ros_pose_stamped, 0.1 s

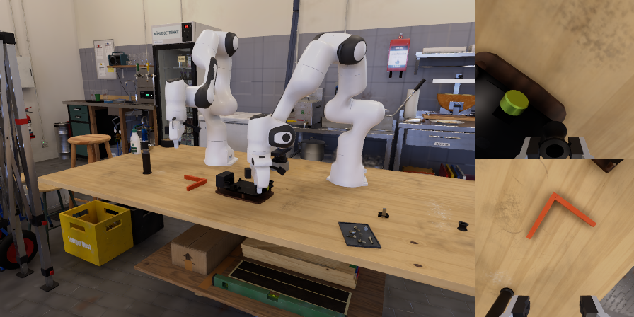R 449 -330 950, 0 0 -100, 87 50 0, 50. L 485 88 821, 0 0 -100, 81 58 0, 27. Camera 1516 540 1229, -86 -45 -25, -47 88 0
right_pose: {position: {x: 0.4493, y: -0.3296, z: 0.9500}, orientation: {x: 0.501, y: 0.865, z: 0.000, w: 0.000}}
right_gripper: {position: 0.0497}
left_pose: {position: {x: 0.4849, y: 0.0880, z: 0.8209}, orientation: {x: -0.458, y: -0.889, z: 0.000, w: 0.002}}
left_gripper: {position: 0.0266}

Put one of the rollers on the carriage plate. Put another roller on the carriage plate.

right_pose: {position: {x: 0.4494, y: -0.3295, z: 0.9500}, orientation: {x: 0.501, y: 0.865, z: 0.000, w: 0.000}}
left_gripper: {position: 0.0416}
